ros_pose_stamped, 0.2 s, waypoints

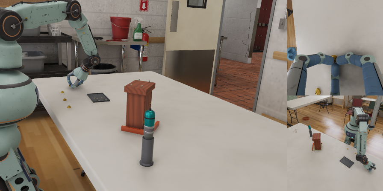R 388 426 10, -43 44 -79, 55 -56 -62, 7, tips 0 -11 132, 10 6 133, -10 6 133. Base. Camera -101 -1245 494, 50 81 -29, 86 -51 6
pose: {position: {x: 0.3883, y: 0.4264, z: 0.0104}, orientation: {x: -0.875, y: -0.358, z: 0.120, w: 0.303}}
gripper: {position: 0.0070}
thumb: {thumb_x: 0.0000, thumb_y: -0.0114, thumb_z: 0.1321}
index: {index_x: 0.0099, index_y: 0.0059, index_z: 0.1328}
middle: {middle_x: -0.0100, middle_y: 0.0058, middle_z: 0.1329}
base: {forward: 0.0000, left: 0.0000, turn_left: 0.000}

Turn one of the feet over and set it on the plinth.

pose: {position: {x: 0.3916, y: 0.4221, z: 0.0077}, orientation: {x: -0.877, y: -0.357, z: 0.122, w: 0.299}}
gripper: {position: 0.0047}
thumb: {thumb_x: 0.0000, thumb_y: -0.0076, thumb_z: 0.1303}
index: {index_x: 0.0104, index_y: 0.0059, index_z: 0.1326}
middle: {middle_x: -0.0100, middle_y: 0.0059, middle_z: 0.1322}
base: {forward: -0.0001, left: 0.0000, turn_left: 0.000}
